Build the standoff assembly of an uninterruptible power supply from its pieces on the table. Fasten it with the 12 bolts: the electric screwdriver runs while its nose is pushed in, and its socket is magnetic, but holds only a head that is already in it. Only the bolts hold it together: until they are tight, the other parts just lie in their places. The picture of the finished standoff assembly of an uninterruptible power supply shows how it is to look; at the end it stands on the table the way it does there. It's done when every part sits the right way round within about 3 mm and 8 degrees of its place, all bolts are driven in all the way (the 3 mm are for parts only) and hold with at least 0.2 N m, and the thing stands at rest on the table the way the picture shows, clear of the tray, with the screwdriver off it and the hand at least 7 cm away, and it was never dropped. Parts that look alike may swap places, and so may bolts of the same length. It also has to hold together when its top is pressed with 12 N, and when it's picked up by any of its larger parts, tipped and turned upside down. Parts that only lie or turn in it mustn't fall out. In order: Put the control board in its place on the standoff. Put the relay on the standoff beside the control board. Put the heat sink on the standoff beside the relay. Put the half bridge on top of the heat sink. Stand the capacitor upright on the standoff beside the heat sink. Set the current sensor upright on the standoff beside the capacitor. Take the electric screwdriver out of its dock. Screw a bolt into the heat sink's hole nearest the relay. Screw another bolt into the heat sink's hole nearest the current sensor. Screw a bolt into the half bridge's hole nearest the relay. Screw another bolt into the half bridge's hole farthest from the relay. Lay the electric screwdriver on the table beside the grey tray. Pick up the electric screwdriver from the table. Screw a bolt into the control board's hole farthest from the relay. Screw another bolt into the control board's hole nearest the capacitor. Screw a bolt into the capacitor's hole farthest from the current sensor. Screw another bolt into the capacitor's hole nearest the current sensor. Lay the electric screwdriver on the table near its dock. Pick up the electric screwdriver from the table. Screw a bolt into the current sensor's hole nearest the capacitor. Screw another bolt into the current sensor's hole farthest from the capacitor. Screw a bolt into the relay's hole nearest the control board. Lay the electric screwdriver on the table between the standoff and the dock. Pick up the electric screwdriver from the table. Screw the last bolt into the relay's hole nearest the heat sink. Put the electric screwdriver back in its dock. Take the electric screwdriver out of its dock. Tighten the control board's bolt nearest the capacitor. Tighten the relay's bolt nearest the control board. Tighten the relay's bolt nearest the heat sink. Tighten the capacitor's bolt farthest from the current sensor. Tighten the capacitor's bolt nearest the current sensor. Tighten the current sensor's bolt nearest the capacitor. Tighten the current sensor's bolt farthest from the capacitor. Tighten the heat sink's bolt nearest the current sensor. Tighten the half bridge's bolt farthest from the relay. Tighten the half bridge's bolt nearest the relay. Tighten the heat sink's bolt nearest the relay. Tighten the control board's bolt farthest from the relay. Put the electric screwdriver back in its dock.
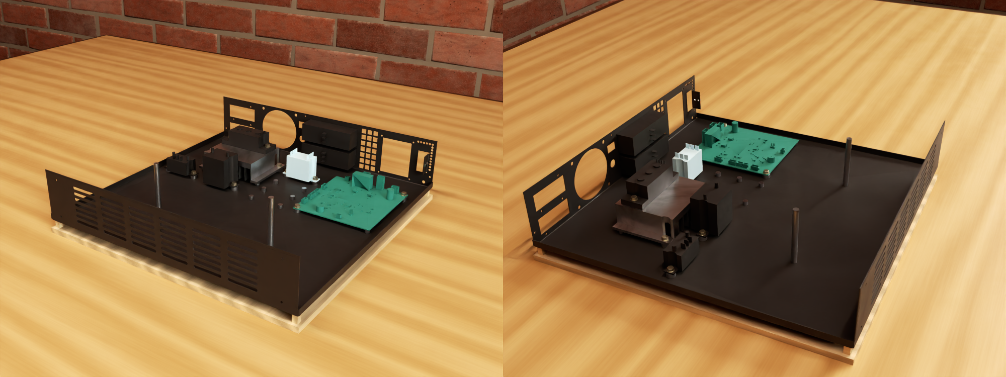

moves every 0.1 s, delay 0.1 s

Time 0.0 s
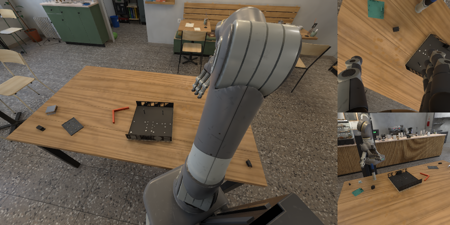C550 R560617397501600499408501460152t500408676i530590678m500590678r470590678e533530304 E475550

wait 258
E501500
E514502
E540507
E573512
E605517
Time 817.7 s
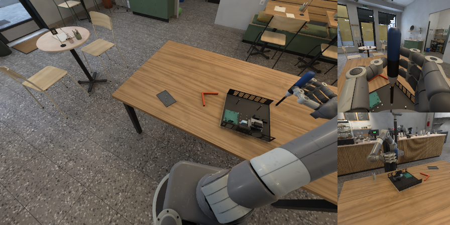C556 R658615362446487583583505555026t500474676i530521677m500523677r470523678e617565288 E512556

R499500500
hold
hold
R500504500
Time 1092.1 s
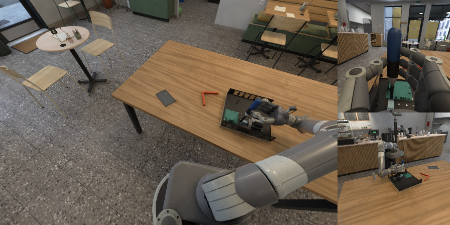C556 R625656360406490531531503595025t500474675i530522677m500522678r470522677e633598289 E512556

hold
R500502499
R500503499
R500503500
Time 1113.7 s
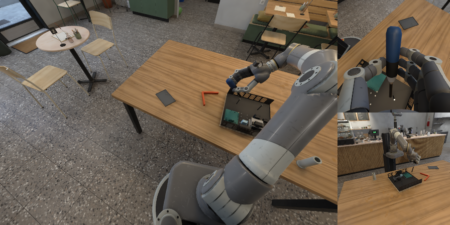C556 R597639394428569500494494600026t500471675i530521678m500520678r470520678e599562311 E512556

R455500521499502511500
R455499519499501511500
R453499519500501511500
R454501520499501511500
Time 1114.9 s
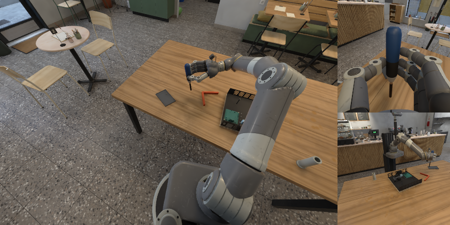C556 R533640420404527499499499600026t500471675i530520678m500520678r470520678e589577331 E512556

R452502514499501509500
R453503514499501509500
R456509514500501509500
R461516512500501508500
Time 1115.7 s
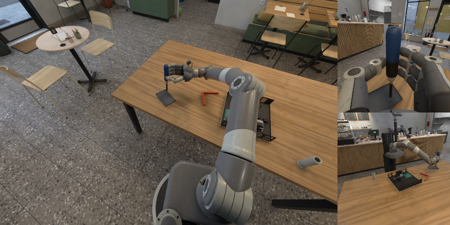C556 R500652430400505499499501600026t500471675i530520677m500520678r470520678e578597345 E512556

R497508500
R499503500
hold
hold
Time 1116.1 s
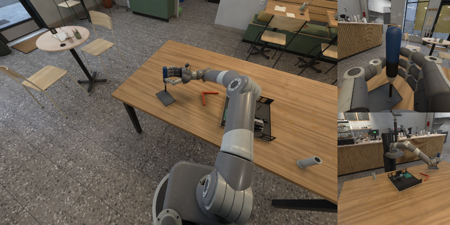C556 R499655431400504500500501600026t500471675i530520677m500520678r470520678e577602346 E512556

hold
hold
hold
R500499499
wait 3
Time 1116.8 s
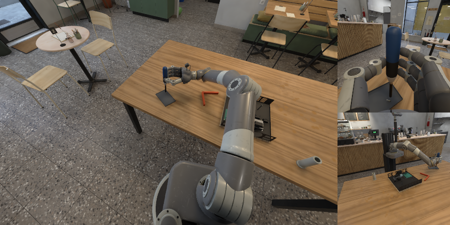C556 R499655431400504500500501600026t500471675i530520677m500520678r470520678e577601346 E512556

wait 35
Rm500485494
hold
hold
R501502500m500486495
R503505500
R504508499
R504509499
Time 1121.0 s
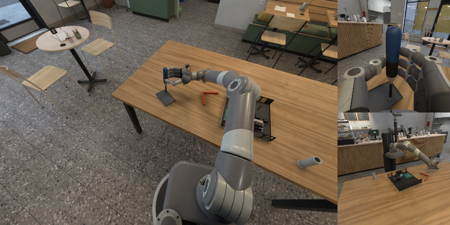C556 R499657431400505500500501600026t500471675i530520677m500520678r470520678e577602346 E512556

R502507500
R501505500
R500503499
R501502499
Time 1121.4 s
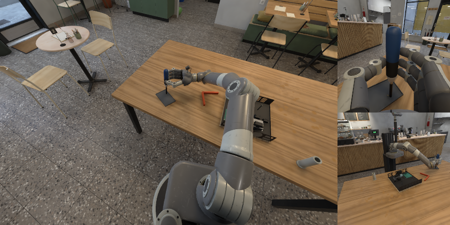C556 R500660430400504500500501600026t500471675i530520677m500520678r470520678e578605347 E512556

hold
hold
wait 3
R500501498
R499501496500498500500
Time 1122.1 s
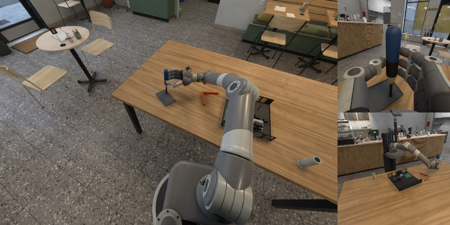C556 R500660430400504500500501600026t500471675i530520677m500520678r470520678e578605347 E512556

R498501493500496500500r500485495
R498501490499494500500
R498501486499492500500
R497501486500491500500r500485494
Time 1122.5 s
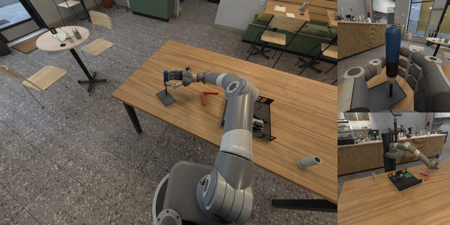C556 R500660426400504491491501600026t500471675i530520677m500520678r470520678e577606347 E512556

R497501486500492500500
R497501485499492500500
R498501485499492500500
R497502486500492500500
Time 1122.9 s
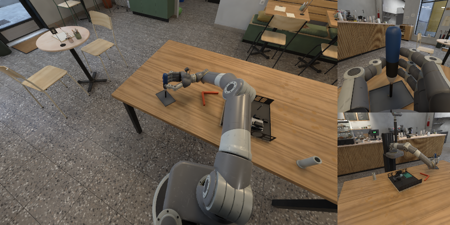C556 R498660420402504480480501598026t500471675i530520677m500520678r470520678e575608348 E512556

R497502486500491500500
R497502486499491500500
R497502486499492500500
R497502486500492500500
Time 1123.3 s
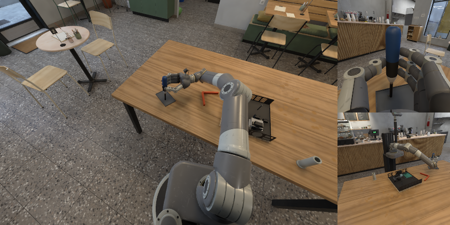C556 R497660414405504468468501595026t500471675i530520677m500520678r470520678e573610349 E512556

R496501486500491500500
R496501487499492500500
R497501488499494500500
R499501488499496500500
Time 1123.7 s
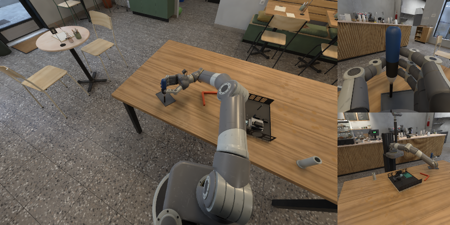C556 R496660409409504459459501591026t500471675i530520677m500520678r470520677e571611350 E512556

R499501489
R500500491500499500500
R500500493
R500498496
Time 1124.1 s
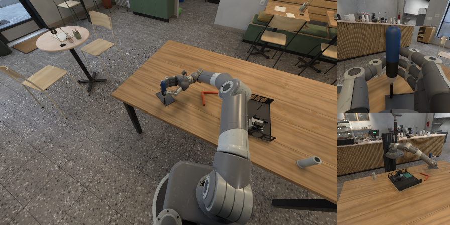C556 R496660405410504457457500590026t500471675i530520677m500520678r470520677e572608349 E512556

R498495499498500499500
R494492502498501496500
R486492505497502490500t500523492r500486495
R475496509494504480500
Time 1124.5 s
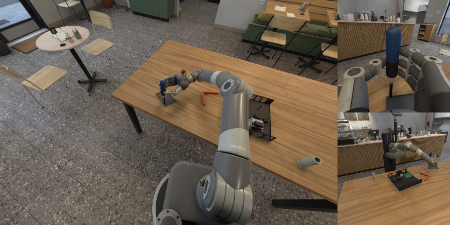C556 R494658405410508457457504590026t500471675i530520677m500520678r470520677e572605349 E512556

R467501512493506473500
R466504513494509471500
R468508514494511471500
R471511516495514471500
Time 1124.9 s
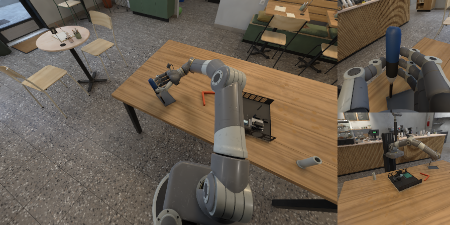C556 R480660410415539464473528592026t500471675i530520677m500520678r470520677e558591348 E512556

R474515517496516472500
R479516517498518473500
R486515518500521475500
R493512518503524478500
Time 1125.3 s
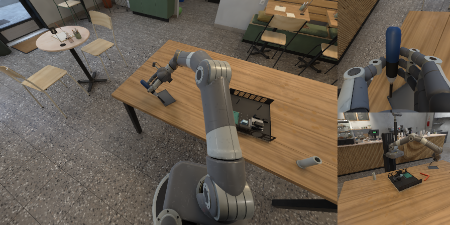C556 R470667418431569479510538592026t500471675i530520677m500520678r470520677e540581345 E512556

R499510519506525480500
R505507519508527482500e467470476
R508506518508528484500
R510505516508527484500
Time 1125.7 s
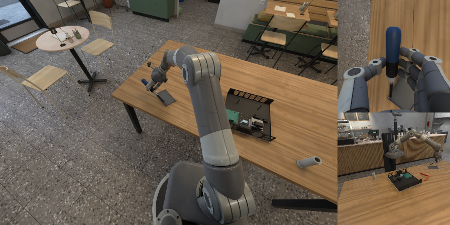C556 R470672426450587508553523581026t500471675i530520677m500520678r470520677e526569337 E512556

R511506516508527482500
R512507516507527481500
R512507515506526482500
R513507515505525481500
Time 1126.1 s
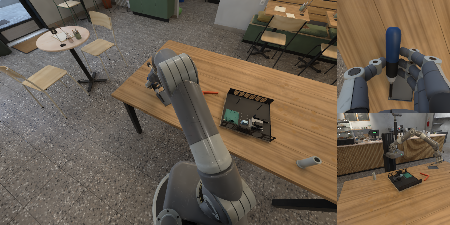C556 R475676433481594530584499554026t500471675i530520677m500520678r470520677e507566328 E512556

R511507513504521483500
R506509508503514488500
R505509504503507493500
R503507502
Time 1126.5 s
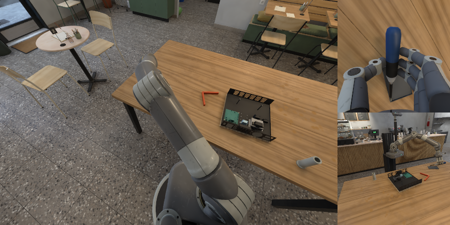C556 R479680438509593535593480530026t500471675i530520677m500520678r470520677e489578324 E512556

R501505501
hold
R501500499
hold
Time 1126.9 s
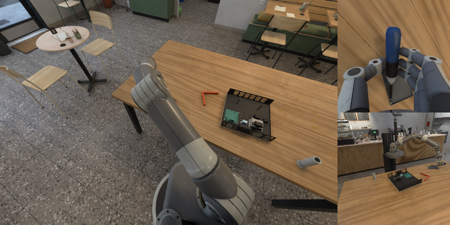C556 R479682438511593536593478529026t500471675i530520677m500520678r470520677e487581324 E512556

hold
R500499500
hold
hold
hold
hold
hold
hold
hold
Rr500487496
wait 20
R500499499
R501500496501501500500
R502501492
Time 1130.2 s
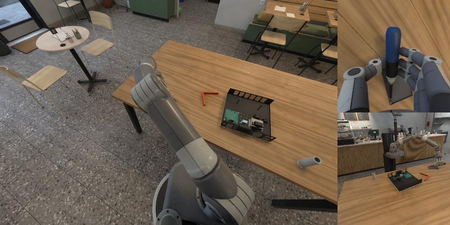C556 R479682438511593536593478529026t500471675i530520677m500520678r470520677e487581324 E512556

R502500492
R502499494
R501500495500501501500
R501502496
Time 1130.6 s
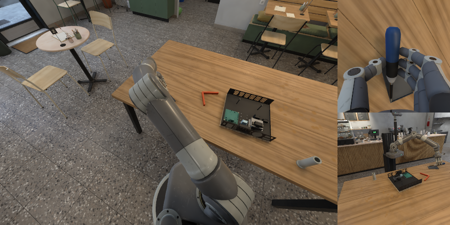C556 R480682435511592537593477528026t500471675i530520677m500520678r470520677e486579322 E512556

R501502497
R501501498r500486495
R501501497
hold
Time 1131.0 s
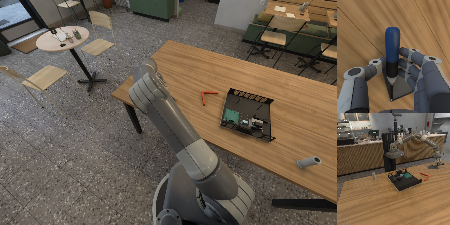C556 R480683434511593536593478528026t500471675i530520677m500520678r470521678e486578321 E512556

R501501496
R502501496
R502501496
hold
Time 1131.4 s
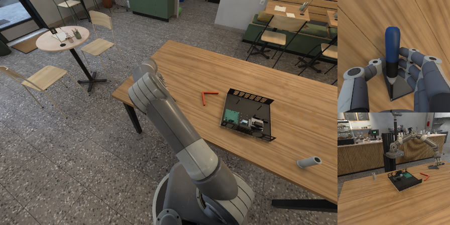C556 R481683433511592536593478528026t500471675i530520677m500520678r470521677e486577321 E512556

R501501496
hold
R502501496
hold
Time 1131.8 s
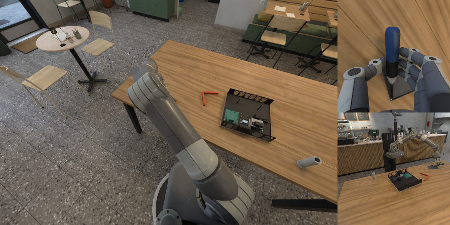C556 R481683433511592536593478528026t500471675i530520677m500520678r470521677e486577321 E512556

R502501496
hold
R501501496
hold
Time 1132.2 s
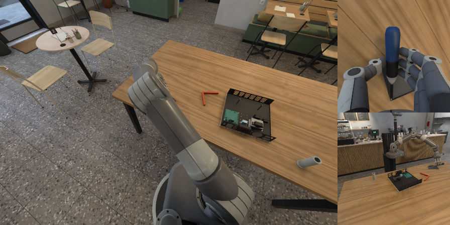C556 R481683433511592537593478528026t500471675i530520677m500520678r470521677e486577320 E512556

R500499499
R499497501
R500495502
R501494503
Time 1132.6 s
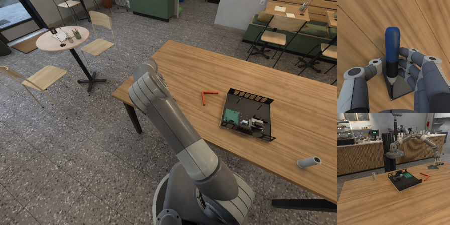C556 R481682433511593536593478528026t500471675i530519677m500520678r470521677e486577321 E512556

R501492503
R501492502
R502490501
R503489501
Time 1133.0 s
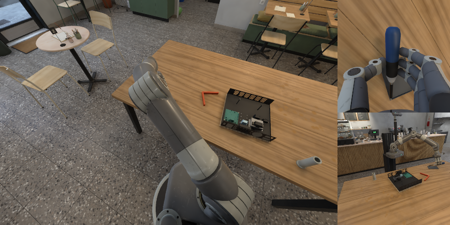C556 R481680434511592536594478527026t500471675i530520677m500520678r470520677e487576321 E512556

R504488499
R503488497
R502492498
hold
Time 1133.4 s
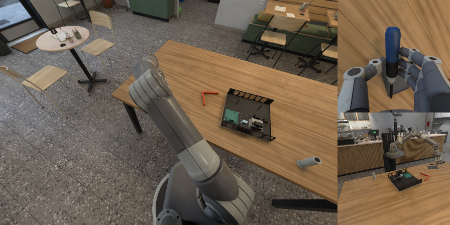C556 R483676434511592537594478527026t500471675i530520677m500520678r470520677e488573320 E512556

hold
hold
hold
hold
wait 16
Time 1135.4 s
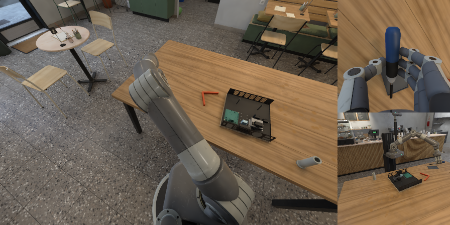C556 R483675434511592537594478527026t500470675i530519677m500520678r470520677e488573320 E512556

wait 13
Rm500485495
hold
Rr500487496
hold
hold
hold
hold
hold
hold
R501494499
R502487499500499500500
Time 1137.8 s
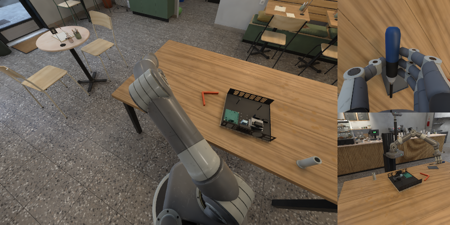C556 R483675434511592536594478527026t500470675i530519677m500520678r470520678e488573319 E512556

R506476498500499501500
R510467497500499502500
R514458495500498503500
R517452493500498503500
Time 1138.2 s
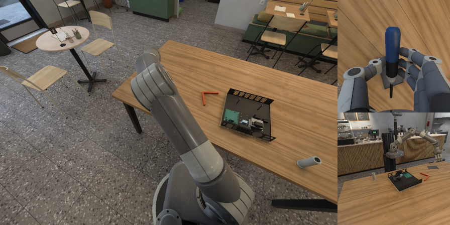C556 R486664433508592537594480529026t500470675i530519677m500520678r470520678e491567317 E512556

R520452492500497503500i500489496
R522456492500497503500
R528465490500496505500e525473486
R534474487500495506500
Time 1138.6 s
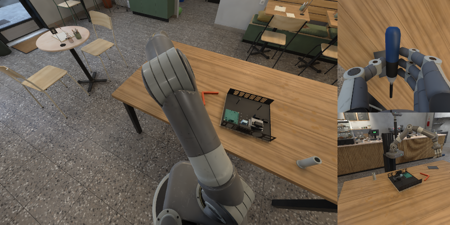C556 R495644429502592538593484533026t500471675i530520677m500520678r470520678e501553311 E512556

R541484485501494507500
R546492483502493508500m500485494
R549497482502492509500
R550497482502492509500
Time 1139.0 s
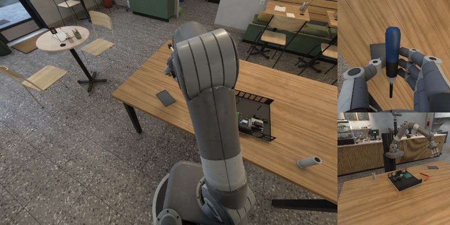C556 R513639422488591540590494542026t500471675i530520677m500520678r470520678e517541305 E512556

R552498483503493509500
R553500483503493510500
R552500482503492510500
R552500481503492510500
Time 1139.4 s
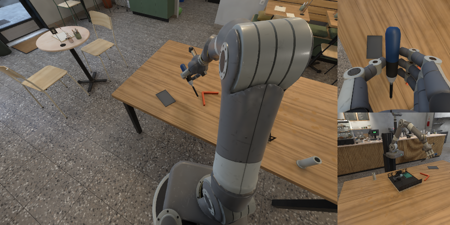C556 R538639414468585542584505554026t500471675i530520677m500520678r470520678e540534300 E512556

R551500479504492510500
R550500479505491510500
R550500479506491511500r500486495
R550501477506491512500
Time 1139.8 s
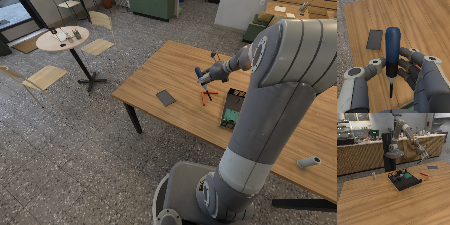C556 R560639404451575544575512565026t500471675i530520677m500520678r470520678e554535301 E512556

R551501477506491512500
R551500479506492511500
R550501479507492511500e539519515
R549502478508492512500
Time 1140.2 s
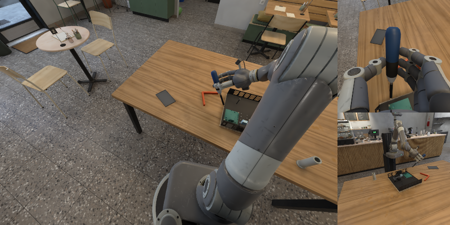C556 R582639394434561544564515575026t500471675i530520677m500520678r470520678e570541305 E512556

R548501476508493512500
R546500473508493512500
R543499470509493512500
R542499469509493513500
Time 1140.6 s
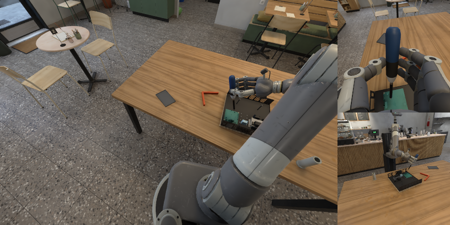C556 R600639384422545543555515582026t500471675i530520677m500520678r470520678e586549307 E512556

R543500468510494513500
R545501468510494513500
R543501468510495513500r500487495
R541501468511496512500
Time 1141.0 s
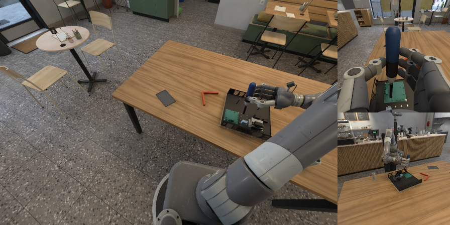C556 R619638370412523541544511589026t500471675i530520677m500520678r470520678e608562300 E512556

R535504471510496511500
R530509477508497510500
R521516485506498507500
R513520490504499505500
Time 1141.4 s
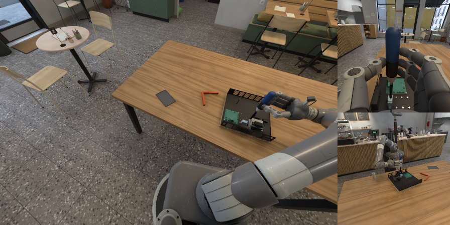C556 R633641358408504539539504592026t500471675i530520677m500520678r470520678e627579288 E512556

R505520495e513525491
R501518498
R500512499
R499507500
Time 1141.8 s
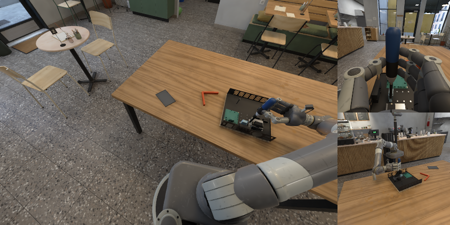C556 R636649356408500538538503592026t500471675i530520677m500520678r470520678e633591284 E512556

R500503501
hold
hold
hold
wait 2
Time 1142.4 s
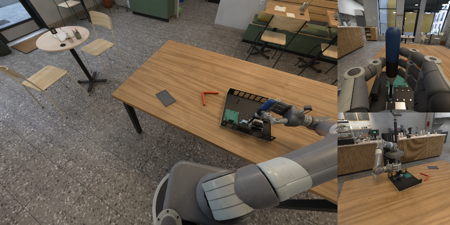C556 R636651356408500539539503592026t500471675i530520677m500520678r470520678e633592284 E512556

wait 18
R498501500
R497502500
R497503501
R498503500
